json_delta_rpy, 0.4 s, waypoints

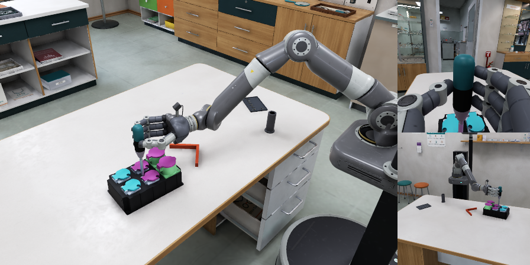R 630 639 244, 31 95 0, 95 -31 0, 30, tips 0 -28 176, 30 24 178, 0 24 177, -30 24 178. Base. Camera -129 1197 915, 55 -61 -57, -74 -67 1

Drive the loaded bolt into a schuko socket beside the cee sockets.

{"arm": {"position": {"x": -0.7, "y": 2.3, "z": -0.3}, "grip": 0.10, "thumb": {"thumb_x": 0.0, "thumb_y": 23.9, "thumb_z": -9.1}, "index": {"index_x": 0.0, "index_y": -13.4, "index_z": -4.0}, "middle": {"middle_x": 0.0, "middle_y": -12.9, "middle_z": -4.8}, "ring": {"ring_x": 0.0, "ring_y": -13.4, "ring_z": -3.9}}}
